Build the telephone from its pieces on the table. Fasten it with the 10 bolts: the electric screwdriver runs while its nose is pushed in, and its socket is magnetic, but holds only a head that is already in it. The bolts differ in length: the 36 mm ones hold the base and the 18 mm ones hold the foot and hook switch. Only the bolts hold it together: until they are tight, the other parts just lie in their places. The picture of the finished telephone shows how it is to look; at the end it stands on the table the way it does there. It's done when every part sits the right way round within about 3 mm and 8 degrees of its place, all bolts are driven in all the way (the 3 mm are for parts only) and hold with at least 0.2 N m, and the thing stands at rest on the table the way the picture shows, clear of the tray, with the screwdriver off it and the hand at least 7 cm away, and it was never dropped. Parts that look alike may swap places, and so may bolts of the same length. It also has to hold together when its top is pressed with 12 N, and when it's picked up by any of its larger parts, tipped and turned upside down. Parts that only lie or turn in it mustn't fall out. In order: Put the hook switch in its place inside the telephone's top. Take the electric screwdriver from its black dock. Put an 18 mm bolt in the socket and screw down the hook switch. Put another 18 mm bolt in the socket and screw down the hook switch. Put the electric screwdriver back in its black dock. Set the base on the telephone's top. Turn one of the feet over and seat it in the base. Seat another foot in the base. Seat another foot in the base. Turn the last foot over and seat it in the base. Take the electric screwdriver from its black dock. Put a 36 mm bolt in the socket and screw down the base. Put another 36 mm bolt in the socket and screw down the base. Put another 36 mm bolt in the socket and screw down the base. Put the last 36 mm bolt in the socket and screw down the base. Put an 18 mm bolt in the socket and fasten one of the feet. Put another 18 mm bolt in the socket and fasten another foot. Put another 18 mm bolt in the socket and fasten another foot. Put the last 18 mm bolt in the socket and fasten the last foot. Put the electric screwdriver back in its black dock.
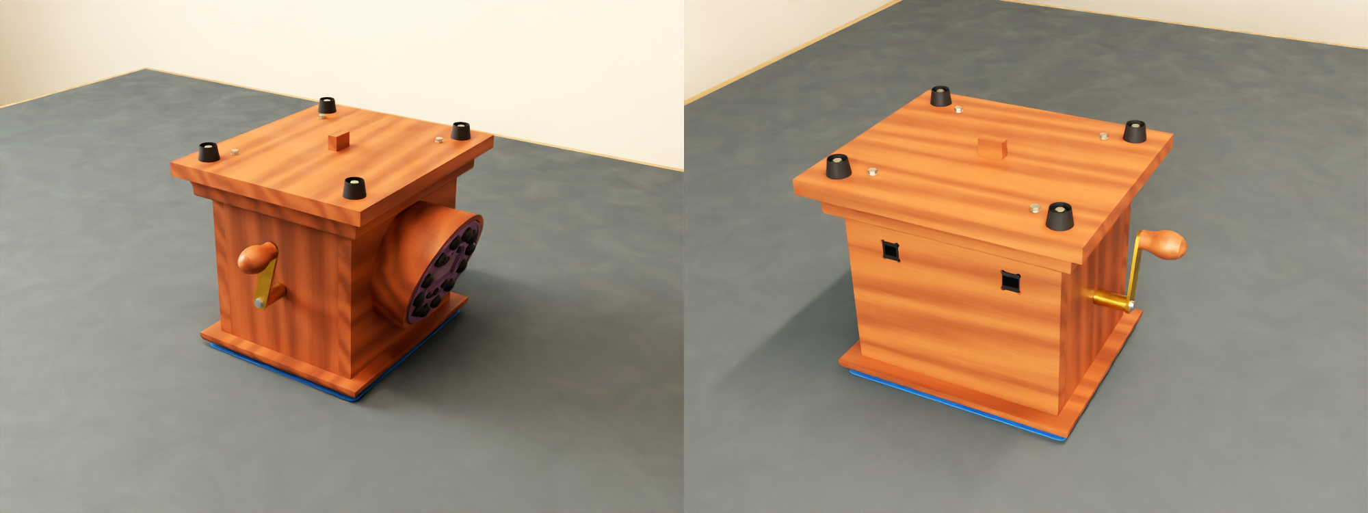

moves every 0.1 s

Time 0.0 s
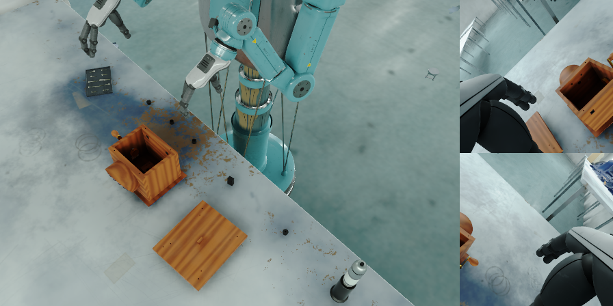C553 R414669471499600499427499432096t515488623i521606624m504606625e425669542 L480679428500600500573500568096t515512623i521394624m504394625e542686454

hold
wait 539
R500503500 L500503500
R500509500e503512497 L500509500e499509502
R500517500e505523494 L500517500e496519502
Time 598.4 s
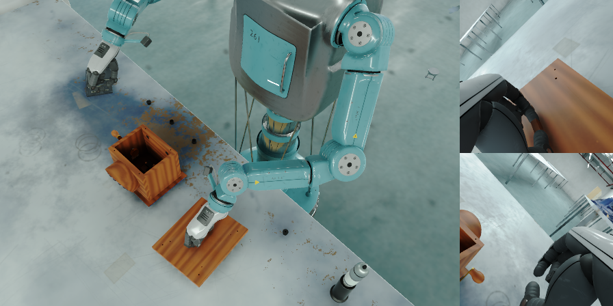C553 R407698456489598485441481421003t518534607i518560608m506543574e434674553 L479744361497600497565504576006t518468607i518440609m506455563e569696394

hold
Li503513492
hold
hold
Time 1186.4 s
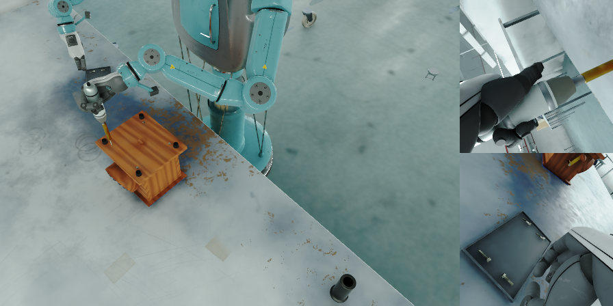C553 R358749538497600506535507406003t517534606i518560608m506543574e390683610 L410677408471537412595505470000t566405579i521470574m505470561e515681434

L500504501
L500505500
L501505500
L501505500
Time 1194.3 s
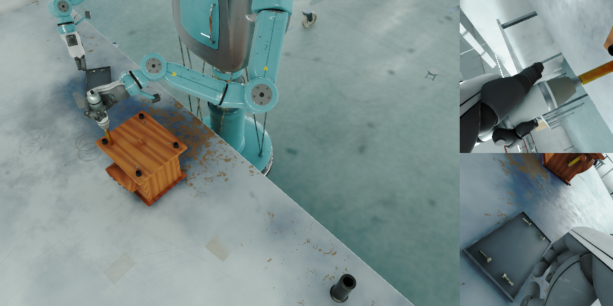C553 R358748538497600506535507406003t517534606i518560608m506543574e390683610 L410684408470538412595505470000t566405579i521470574m504470561e516684436

hold
hold
hold
hold
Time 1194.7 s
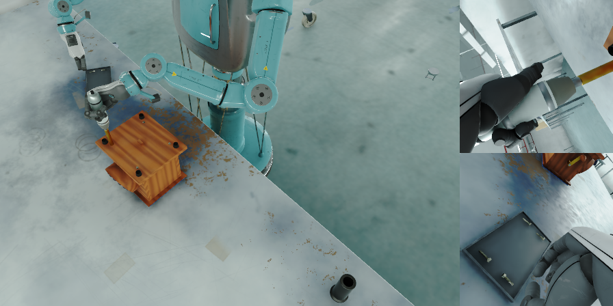C553 R358748538497600506535507406003t517534606i518560608m506543574e390683610 L410684408471538412595505471000t565404579i521471573m504471560e516684436

L500506500
hold
hold
hold
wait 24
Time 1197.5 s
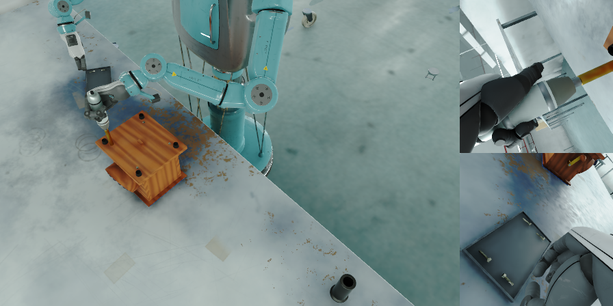C553 R358748538497600506535507406003t517534606i518560608m506543574e390683610 L410684408471538412595505470000t566404579i521470574m504471560e516684436

hold
hold
hold
hold
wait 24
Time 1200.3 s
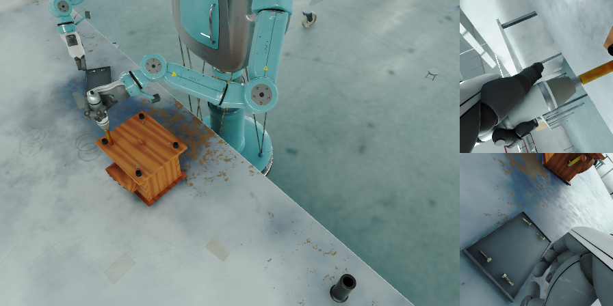C553 R358748538497600506535507406003t517534606i518560608m506543574e390683610 L410684408471538412595505470000t566404579i521470574m504471560e516684436

hold
hold
hold
hold
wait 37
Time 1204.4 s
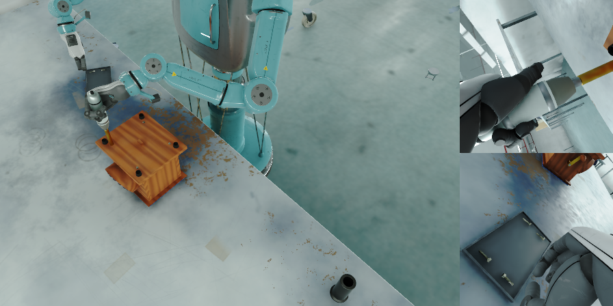C553 R358748538497600506535507406003t517534606i518560608m506543574e390683610 L410684408471538412595505470000t566404579i521470574m504471560e516684436

R501503500
R503506500500501500500 L501504500
R506512501 L501502500
R508515501500501500500 L500500500
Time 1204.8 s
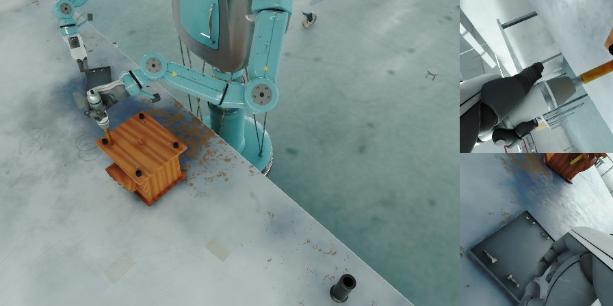C553 R360752539497600506534507406003t517534606i518560608m506543574e391683611 L410684408471538412595505470000t566404579i521470574m505471560e516683436

R507516501500501500500 L500497500
R505515500 L500494501
R503512500 L499489505
R501508500 L498484510
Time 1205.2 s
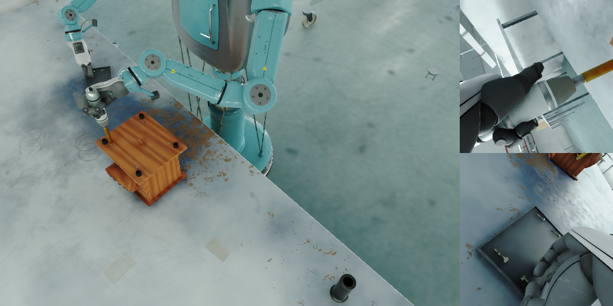C553 R361757539497600506533507406003t517534606i518560608m506543574e393686610 L410681409471537412595505470000t566405579i521470574m505471561e515683436

R500504499 L498484517
R500503497 L496485523
R501503497i500501500 L495487529
R501502497499500500500 L495488533
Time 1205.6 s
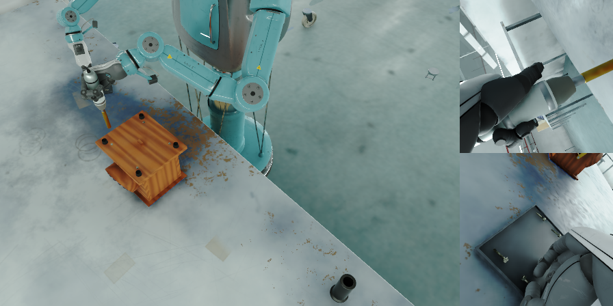C553 R362758538497600506533506406002t517534606i519558607m506543574e393686609 L408675419471537412595505470000t566405579i521470574m505471561e510683437

R502502496498500499500 L494489535
R502502495496500498500i499503502 L493489536
R502502495495500498500 L493490537
R502502495495500499500i499503502 L494489536
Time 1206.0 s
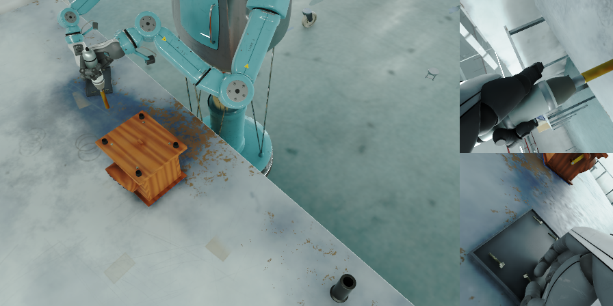C553 R362758536500600500533500406002t517534606i518559607m506544574e394688609 L405671434471537412595505470000t566405579i521470574m505471561e501684441

R502502494496500499500i499503502 L494489536
R503502494497500499500 L494489535
R502501495i499503501 L493490535
R502499496t500499500 L493489535
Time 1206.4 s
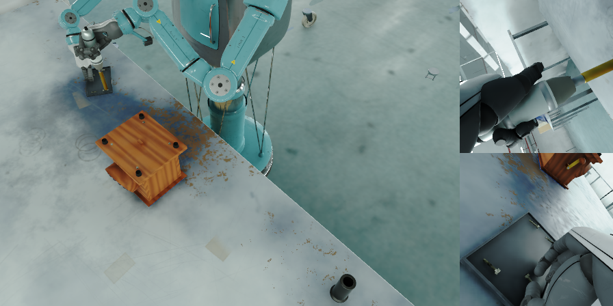C553 R363758533501600496533496406003t517534606i518561608m506544574e395689608 L402666449471537412595505470000t566405579i521470574m505471561e491684448

R501496498500501500500 L494489536
R500493500500503500500 L494490535
R497489502500507500500i500498499 L494492533e478494517
R496486502500510500500e498491513 L495494531
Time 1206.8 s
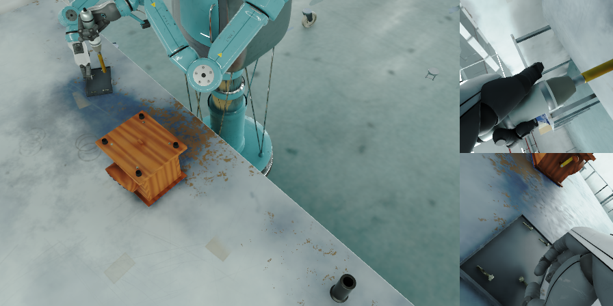C553 R362755533500600496526496404004t517533606i518562608m506544574e395688610 L400663463471537412595505470000t566405579i521470574m505471561e481683455

R495485502500514500500 L496496525
R494486502500515500500 L497499518
R495488501500513500500i500499500 L498502510
R497491501500509500500 L499504505
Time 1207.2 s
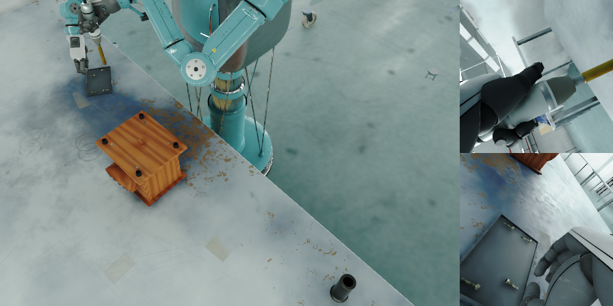C553 R360749534500600496507496400004t517533606i518561608m506544574e394684615 L398663469471537412595505471000t566405579i521470574m505471561e476682460

R498495500499505500500
hold
hold
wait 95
R501501500
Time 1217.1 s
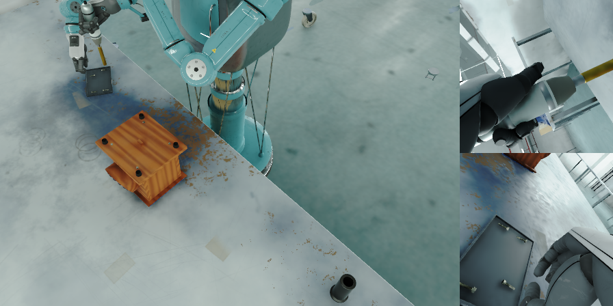C553 R360748534500600495505495400004t517533606i518561608m506544574e395683617 L398663470471537412595505470000t566405579i521470574m505471561e476682460

R501503501501501500500
R502506501501502500500
R504511501500503500500
R506516501500504500500
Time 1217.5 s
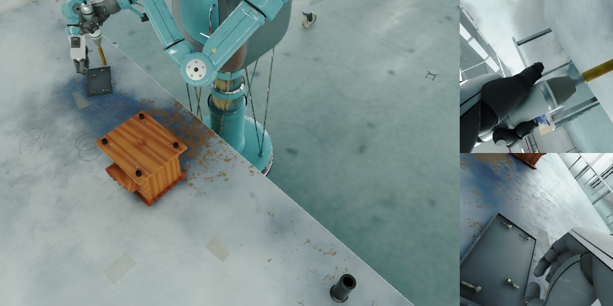C553 R361751534500600496502496400004t517533606i518561608m506544574e395684617 L398663470471537412595505470000t566405579i521470574m505471561e476682460

R505517500500504500500
R504515500501503500500
R502512500
R501509500500501500500t500502500i500498500
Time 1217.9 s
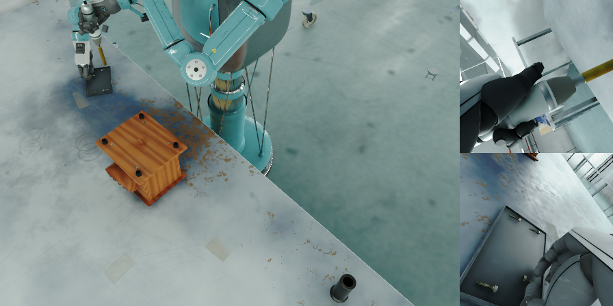C553 R363757534500600497498497400004t517533606i518561608m506544574e398687616 L398663470471537412595505470000t566405579i521470574m505471561e476682460

R500506500i500498499
R500504500t501504498i501495498m500500497
Rt501506497i501494497
Rm500500497
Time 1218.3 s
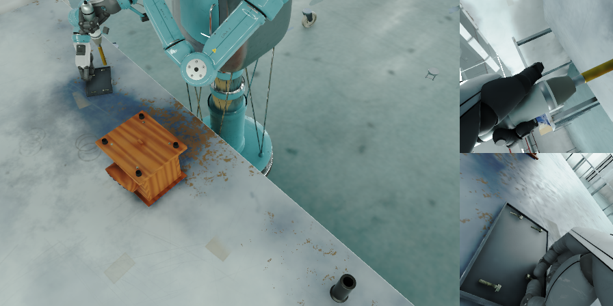C553 R362759534500600496497496400000t518537604i519556606m506544572e398688615 L398663470471537412595505470000t566405579i521470574m505471561e476682460

Rm500500497
Rt500502500i500498500m500500497
Rm500500497
Rt500503500i500497500m500500497
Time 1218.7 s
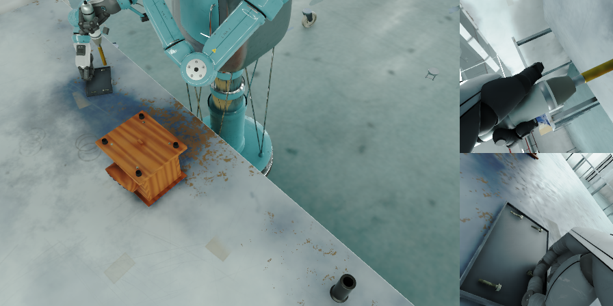C553 R362759534500600496497496400000t518540604i519554605m506544568e398688615 L398663470471537412595505470000t566405579i521470574m505471561e476682460

Rt500504499i500496500m500500497
Rm500500497
Ri501496499m500500497
Rt500502500i500498500m500501498
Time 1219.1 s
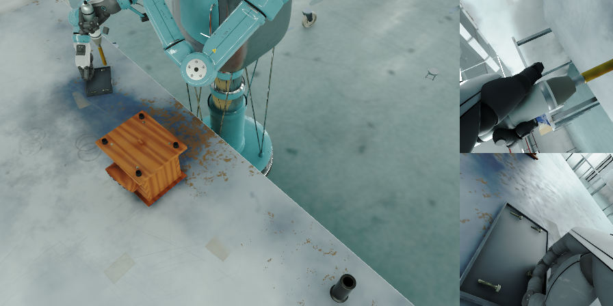C553 R362759534500600496497496400000t518540605i519554606m506544565e398688615 L398663470471537412595505470000t566405579i521470574m505471561e476682460

Rt500501500i500499500m500501501
Rm500500503
hold
Rm500500502
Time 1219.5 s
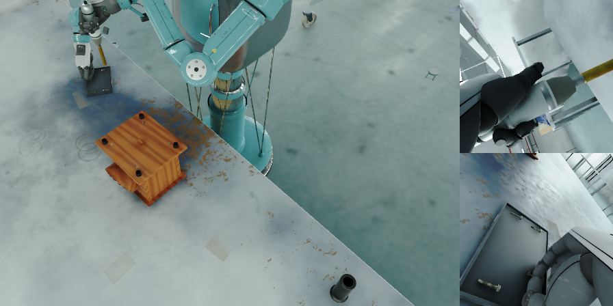C553 R362759534500600496497496400000t518540605i519554606m506544567e398688615 L398663470471537412595505470000t566405579i521470574m505471561e476682460

hold
Rm500500501
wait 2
Rm500500501
R501502501
hold
R501501501t500502499i500498500
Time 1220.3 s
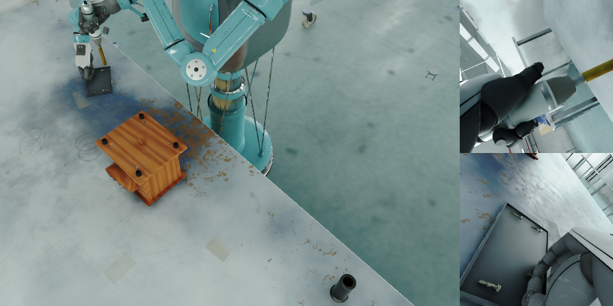C553 R363759534500600496497496400000t518540605i519554606m506544568e398688615 L398663470471537412595505470000t566405579i521470574m505471561e476682460

R501500501
R500499501
R500498501
R500496500
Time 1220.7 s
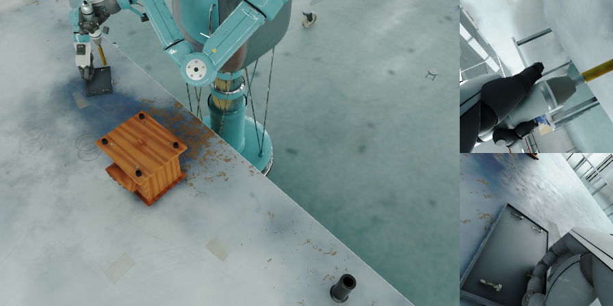C553 R363758534500600497497497400000t518540605i519553607m506544568e398687616 L398663470471537412595505470000t566405579i521470574m505471561e476682460

R500496500t500503499
R500497500i500497499
R500498500t500503499m500500499
Rt500504498i501496498m500500498
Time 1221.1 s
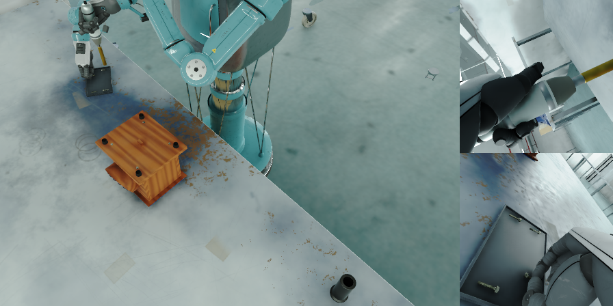C553 R363757534500600497497497400000t518540605i519553607m506544568e398687616 L398663470471537412595505470000t566405579i521470574m505471561e476682460

Rt500505497i501495497
Rt501506497m500501498
Ri501494497m500501498
Ri501494496m500501498
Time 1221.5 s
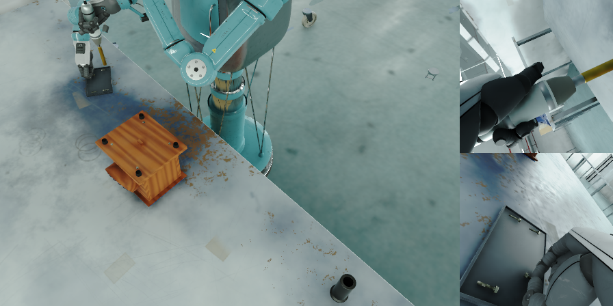C553 R363757534500600497497497400000t518540605i519553607m507545565e398687616 L398663470471537412595505470000t566405579i521470574m505471561e476682460

Rm500500498
hold
hold
R500496500t501505498i501495497m500500499
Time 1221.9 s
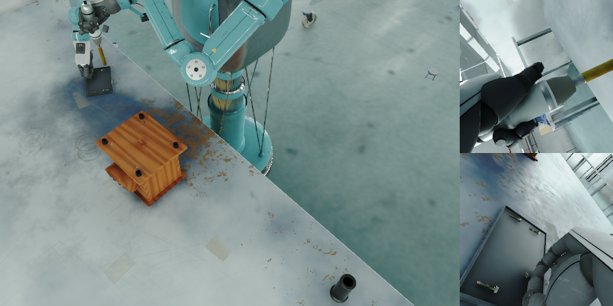C553 R363757534500600497497497400000t518540605i519553607m507545563e398687616 L398663470471537412595505470000t566405579i521470574m505471561e476682460

R499488500t501504498i501496497
R499486500t501503499i501497498
R500492500t500503499
Rt500502499m500500501
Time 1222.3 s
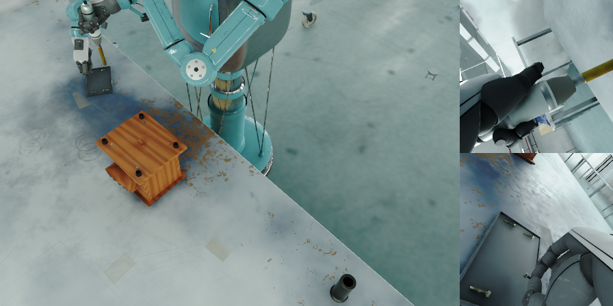C553 R362753534500600497497497400000t518540606i519553607m507545563e397685618 L398663470471537412595505470000t566405579i521470574m505471561e476682460

Ri500498498m500500502
Rm500500503
Ri500498499
Rt500501500m500499502
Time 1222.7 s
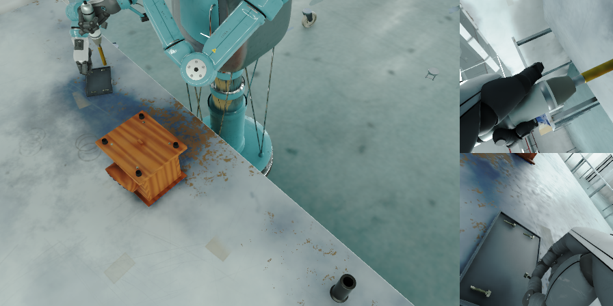C553 R363753534500600497497497400000t518540606i519553607m507545565e397685618 L398663470471537412595505470000t566405579i521470574m505471561e476682460

hold
Rm500500502
hold
hold
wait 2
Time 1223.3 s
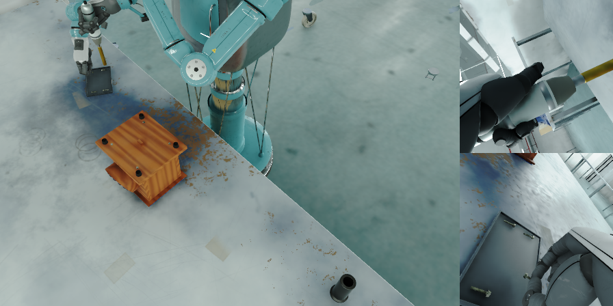C553 R363753534500600497497497400000t518540606i519553607m507544567e397685618 L398663470471537412595505470000t566405579i521470574m505471561e476682460

hold
hold
hold
hold
hold
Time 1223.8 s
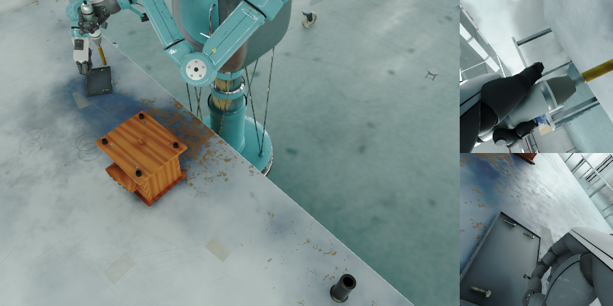C553 R363753534500600497497497400000t518540606i519553607m507544567e397685618 L398663470471537412595505470000t566405579i521470574m505471561e476682460

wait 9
R500499500
R501495499500500499500
R502491498500501498500
R506488495500502495500
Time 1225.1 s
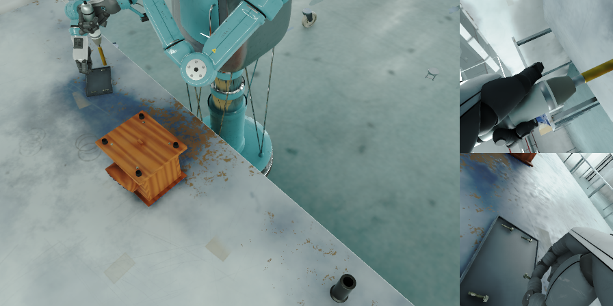C553 R363750534502600497496497400000t518540606i519553607m507544567e396684618 L398663470471537412595505470000t566405579i521470574m505471561e476682460

R510487492500504491500
R515490488499505487500
R519494485498507484500
R520496483498507483500
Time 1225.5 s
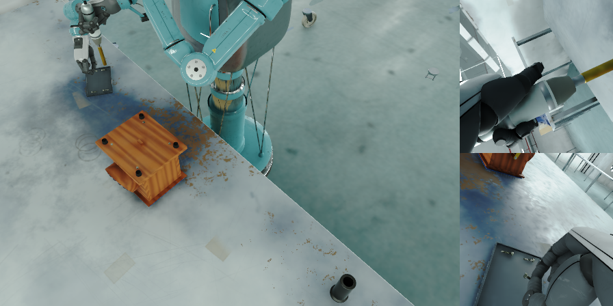C553 R370747529518598495489497401000t518540606i519553607m507544567e396685616 L398663470471537412595505470000t566405579i521470574m505471561e476682460

R519496483498507483500
R519495482497507482500
R518494482496508482500
R518493482496508483500
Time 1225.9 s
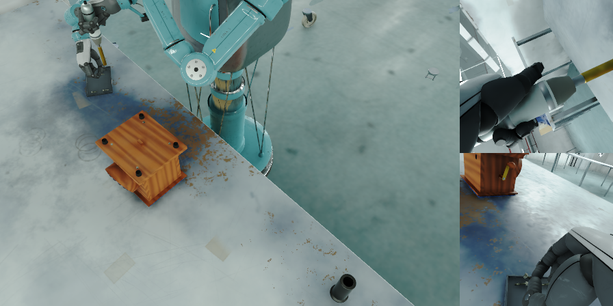C553 R379744521544589487476498403000t518540606i519553607m507544567e397689611 L398663470471537412595505470000t566405579i521470574m505471561e476682460

R518493481496508484500
R517493481495507484500
R516492481494507483500
R514491481494508483500
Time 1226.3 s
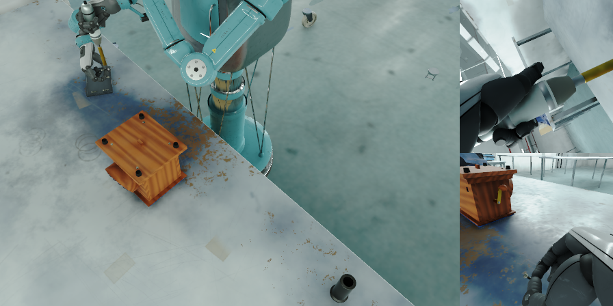C553 R386741513560577477467498406000t518540606i519553607m507544567e400693608 L398663470471537412595505470000t566405579i521470574m505471561e476682460

R514491481494508484500
R514491481493507484500
R514490480492507484500
R512489480492508484500
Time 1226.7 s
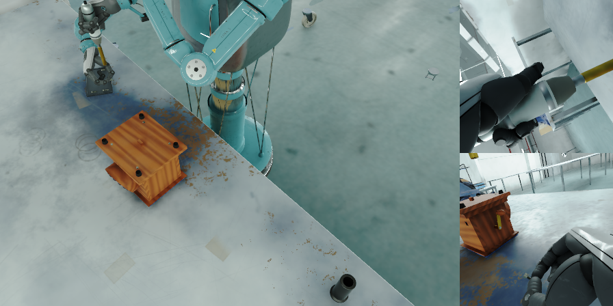C553 R394735504574556462455499411000t518540606i519553607m507544567e404698604 L398663470471537412595505470000t566405579i521470574m505471561e476682460

R511489481492508485500
R511489482492508485500
R510489482491508485500
R509488482491508486500
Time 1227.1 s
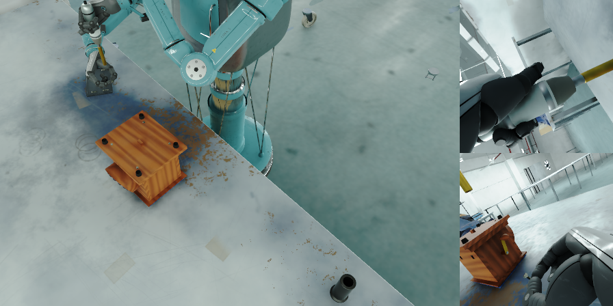C553 R398730495579533448445499417000t518540606i519553607m507544567e411703600 L398663470471537412595505470000t566405579i521470574m505471561e476682460

R509488482490508486500
R508488483490508486500
R507489483489508486500
R506489484489507487500
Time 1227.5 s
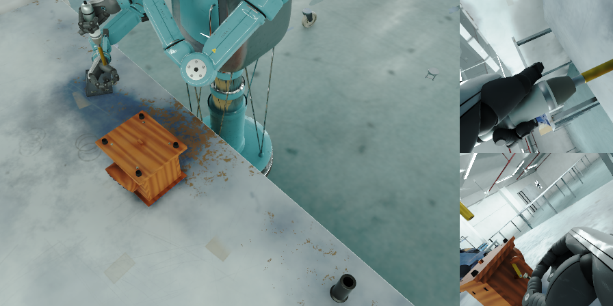C553 R401724488576509436436500423000t518540606i519553607m507544567e419707595 L398663470471537412595505470000t566405579i521470574m505471561e476682460

R506489484489507487500
R505488486489508488500
R505490488490507489500
R503492491492505492500
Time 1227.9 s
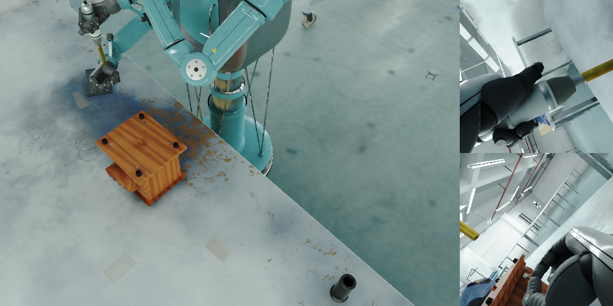C553 R403719482569486429429501430000t518540606i519553607m507544567e429711588 L398663470471537412595505470000t566405579i521470574m505471561e476682460

R502494494494504494500
R501497497
hold
hold
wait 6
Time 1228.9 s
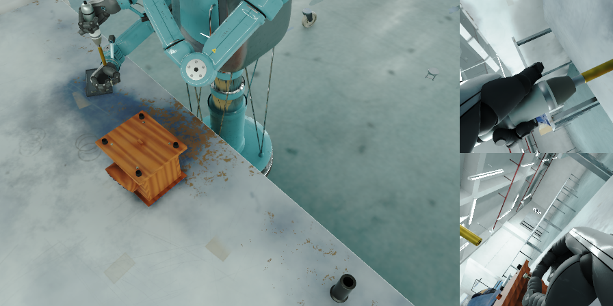C553 R403717481567481428427501432000t518540606i519553607m507544567e432712586 L398663470471537412595505470000t566405579i521470574m505471561e476682460

hold
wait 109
R500498500500497500500e490498502
R499496499500494500500
R498492499499491500500
